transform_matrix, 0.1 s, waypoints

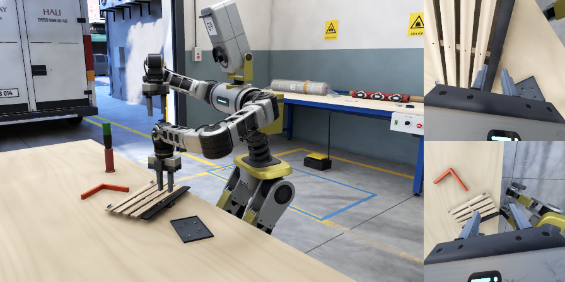R 336 -173 1070, 1 0 -100, -86 -50 0, 64. L 380 101 837, 0 0 -100, -69 72 0, 30. Base. Camera 666 1271 1306, -36 -90 -24, -93 37 -1
right matrix: 0.503 -0.864 0.005 0.336 -0.864 -0.503 0.000 -0.173 0.003 -0.005 -1.000 1.070; gripper: 0.064
left matrix: -0.725 -0.689 0.004 0.380 -0.689 0.725 0.001 0.101 -0.004 -0.002 -1.000 0.837; gripper: 0.030
base: 0.000 0.000 0.000

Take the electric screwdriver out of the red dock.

right matrix: 0.492 -0.870 0.005 0.336 -0.870 -0.492 0.000 -0.173 0.002 -0.005 -1.000 1.070
left matrix: -0.726 -0.688 0.002 0.380 -0.688 0.726 0.003 0.101 -0.003 0.001 -1.000 0.844
base: 0.000 0.000 -0.001
